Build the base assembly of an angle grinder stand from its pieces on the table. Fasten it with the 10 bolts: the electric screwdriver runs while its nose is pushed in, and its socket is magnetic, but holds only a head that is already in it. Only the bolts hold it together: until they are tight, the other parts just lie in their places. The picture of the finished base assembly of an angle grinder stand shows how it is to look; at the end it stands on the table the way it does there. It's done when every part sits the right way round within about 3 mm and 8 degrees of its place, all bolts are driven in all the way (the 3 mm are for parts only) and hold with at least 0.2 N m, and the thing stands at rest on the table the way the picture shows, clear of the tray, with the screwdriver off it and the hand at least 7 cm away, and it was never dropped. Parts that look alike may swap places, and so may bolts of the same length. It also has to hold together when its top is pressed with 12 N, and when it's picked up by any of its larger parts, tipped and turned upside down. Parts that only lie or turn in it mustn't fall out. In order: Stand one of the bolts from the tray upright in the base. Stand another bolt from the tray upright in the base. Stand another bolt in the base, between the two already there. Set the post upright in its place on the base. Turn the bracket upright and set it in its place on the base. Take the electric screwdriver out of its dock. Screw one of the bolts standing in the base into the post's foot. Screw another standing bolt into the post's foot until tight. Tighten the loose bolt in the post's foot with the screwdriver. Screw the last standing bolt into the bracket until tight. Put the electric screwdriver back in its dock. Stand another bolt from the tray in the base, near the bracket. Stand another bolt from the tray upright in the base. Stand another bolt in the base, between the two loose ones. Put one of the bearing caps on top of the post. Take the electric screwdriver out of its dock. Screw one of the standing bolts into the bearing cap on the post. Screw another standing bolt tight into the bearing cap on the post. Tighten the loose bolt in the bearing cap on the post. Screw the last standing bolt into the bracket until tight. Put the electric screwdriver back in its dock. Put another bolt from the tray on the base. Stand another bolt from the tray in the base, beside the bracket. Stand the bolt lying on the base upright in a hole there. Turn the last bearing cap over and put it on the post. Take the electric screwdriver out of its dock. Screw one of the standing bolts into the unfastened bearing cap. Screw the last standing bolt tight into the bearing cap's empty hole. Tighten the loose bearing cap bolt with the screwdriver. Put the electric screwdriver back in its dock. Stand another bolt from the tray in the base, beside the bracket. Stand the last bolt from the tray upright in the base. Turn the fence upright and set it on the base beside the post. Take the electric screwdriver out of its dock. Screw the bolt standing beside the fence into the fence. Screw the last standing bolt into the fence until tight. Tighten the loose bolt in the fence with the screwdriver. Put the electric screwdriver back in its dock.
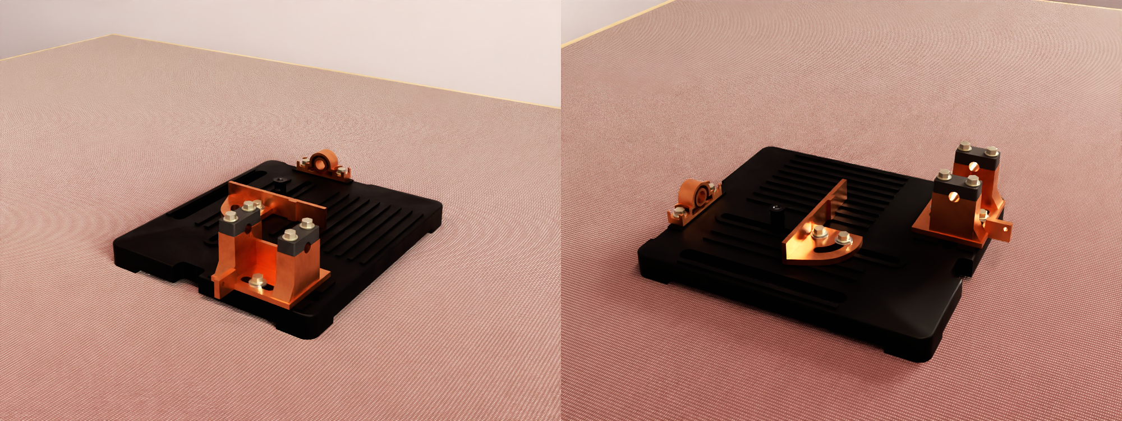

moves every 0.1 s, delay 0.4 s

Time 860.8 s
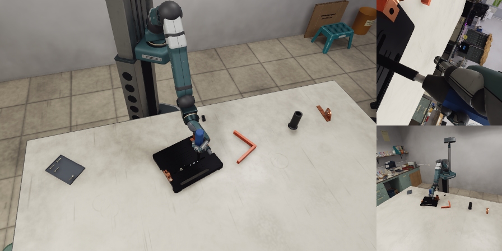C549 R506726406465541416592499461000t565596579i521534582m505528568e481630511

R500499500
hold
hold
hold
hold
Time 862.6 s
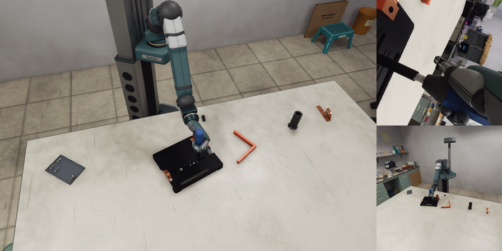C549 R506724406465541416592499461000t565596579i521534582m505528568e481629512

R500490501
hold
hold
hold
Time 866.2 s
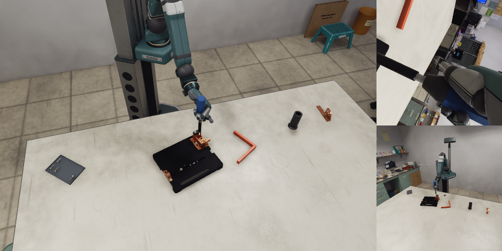C549 R508703434471540413595499468000t565596579i521534582m505528568e478606535

hold
R500499501501500500500
hold
hold
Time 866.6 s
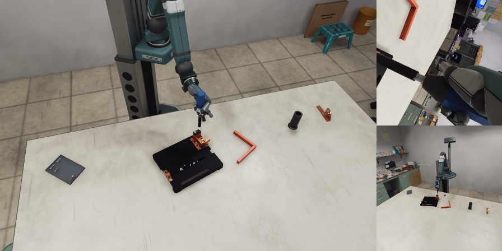C549 R509705439472540413595499469000t565596579i521534582m505528568e478606536

hold
hold
Ri501499490
hold
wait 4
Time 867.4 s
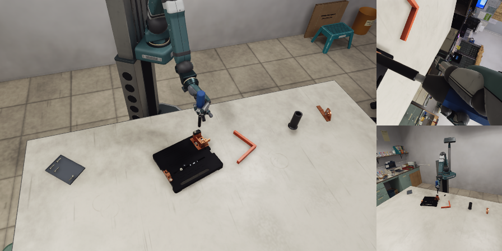C549 R509705439472540413595499469000t565596579i521534582m505528568e478606536

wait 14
R501501500
R501502501
R501503501
R500503501
R500503501
R500503501
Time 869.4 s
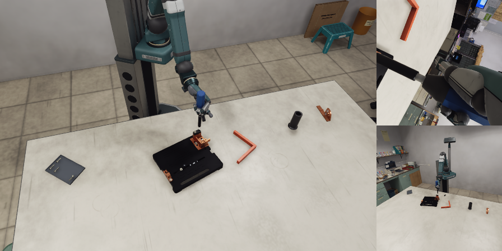C549 R509706439472540413595499469000t565596579i521534582m505528567e478606536

R500502501
R500501501
hold
R501500500
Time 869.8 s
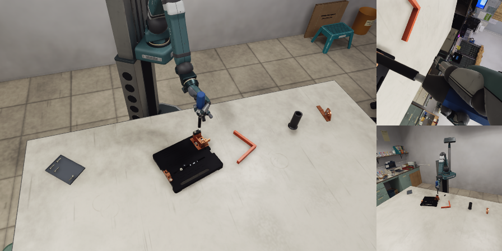C549 R509707439472540413595499469000t565596579i521534582m505528567e478607535

hold
hold
R500499501
hold
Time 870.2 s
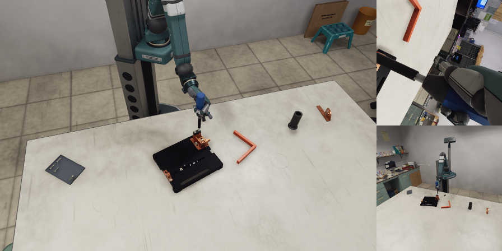C549 R508708440472540413595499469000t565596579i521534582m505528567e479607534

hold
hold
hold
hold
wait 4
